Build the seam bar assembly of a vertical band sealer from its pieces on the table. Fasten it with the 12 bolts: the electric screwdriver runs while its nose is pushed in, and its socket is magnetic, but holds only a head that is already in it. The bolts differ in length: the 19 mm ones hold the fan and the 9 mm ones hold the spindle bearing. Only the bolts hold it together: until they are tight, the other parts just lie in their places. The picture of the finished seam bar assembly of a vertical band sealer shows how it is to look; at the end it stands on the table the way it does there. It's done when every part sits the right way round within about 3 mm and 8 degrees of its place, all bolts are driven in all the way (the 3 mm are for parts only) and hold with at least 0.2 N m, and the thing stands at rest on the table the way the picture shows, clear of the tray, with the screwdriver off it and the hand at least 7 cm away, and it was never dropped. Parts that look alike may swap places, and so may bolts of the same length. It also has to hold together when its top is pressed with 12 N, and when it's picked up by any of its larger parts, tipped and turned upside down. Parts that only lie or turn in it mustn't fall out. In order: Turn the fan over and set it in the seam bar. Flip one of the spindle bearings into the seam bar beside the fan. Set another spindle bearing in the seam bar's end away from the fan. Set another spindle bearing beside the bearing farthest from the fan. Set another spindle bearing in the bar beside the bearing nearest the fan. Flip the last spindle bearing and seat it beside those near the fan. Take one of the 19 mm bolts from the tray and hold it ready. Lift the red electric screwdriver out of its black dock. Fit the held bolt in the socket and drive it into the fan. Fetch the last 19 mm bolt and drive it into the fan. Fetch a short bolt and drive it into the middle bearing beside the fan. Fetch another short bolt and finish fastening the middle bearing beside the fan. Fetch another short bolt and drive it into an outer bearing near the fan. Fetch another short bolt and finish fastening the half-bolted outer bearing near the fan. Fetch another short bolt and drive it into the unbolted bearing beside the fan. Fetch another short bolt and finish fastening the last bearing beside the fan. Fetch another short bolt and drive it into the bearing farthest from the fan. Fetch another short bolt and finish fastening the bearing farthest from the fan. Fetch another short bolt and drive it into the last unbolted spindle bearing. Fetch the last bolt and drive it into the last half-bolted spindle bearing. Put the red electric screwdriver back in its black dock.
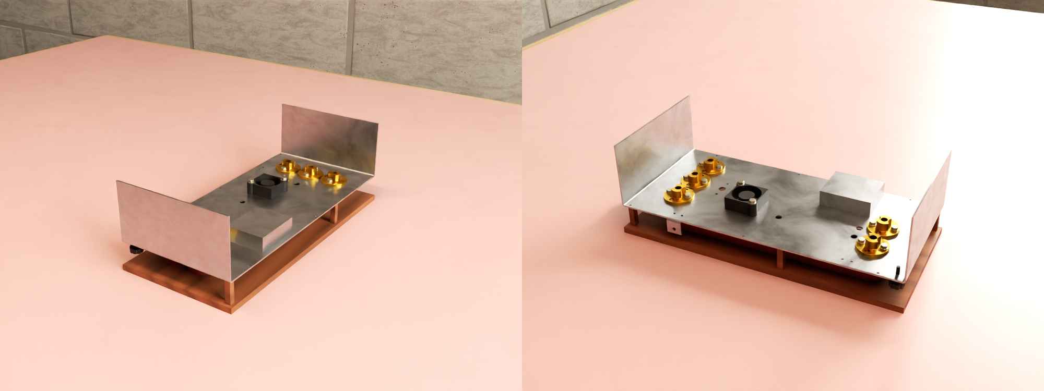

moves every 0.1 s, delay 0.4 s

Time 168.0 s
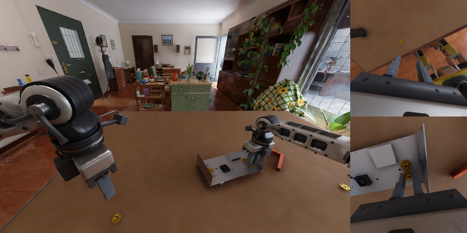C528 R589616348499600500596501527019e612552280 L459574295501600500576500435043e390537284 E499527

R500482500
R500490500
hold
hold
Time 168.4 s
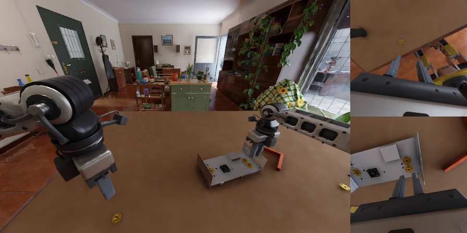C528 R589602348499600500596501527019e613547280 L459574295501600500576500435043e390537284 E499527

hold
hold
Re499507501
hold
